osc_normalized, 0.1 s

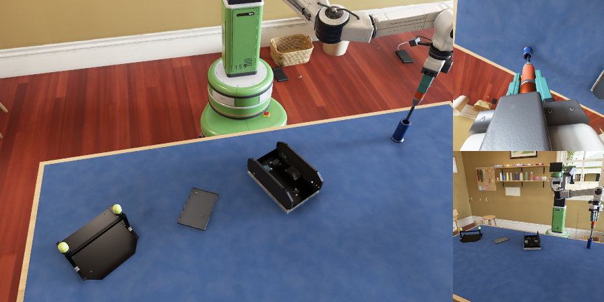R 827 428 1026, 2 3 -100, 65 -76 -1, 30. Base. Camera 1664 -425 1819, -65 13 -75, 19 98 0

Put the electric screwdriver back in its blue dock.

[0.002, 0.001, -0.040, 0.000, 0.000, 0.000, 1.00, 0.000, 0.000, 0.000]
